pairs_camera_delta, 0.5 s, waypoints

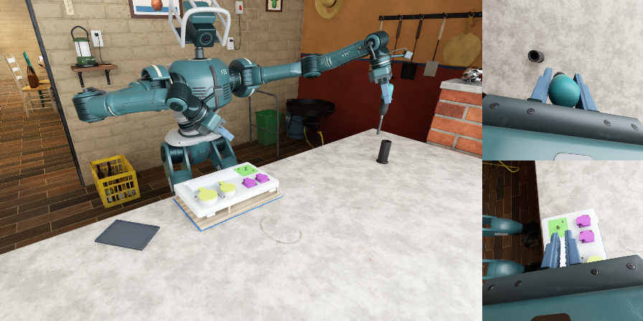R -42 -78 880, 60 44 67, 58 34 -74, 9. L 541 -227 1019, 32 91 25, -50 38 -78, 34. Base. Camera 530, -1 -90 -43

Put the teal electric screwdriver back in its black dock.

R: position x=+0 y=+0 z=+0 rotation rx=+0.0 ry=-0.1 rz=+0.0 grip=+1 | L: position x=-1 y=-1 z=-1 rotation rx=+0.1 ry=+0.0 rz=+0.0 grip=-34 | base forward=-1 left=+58 turn_left=+0.0
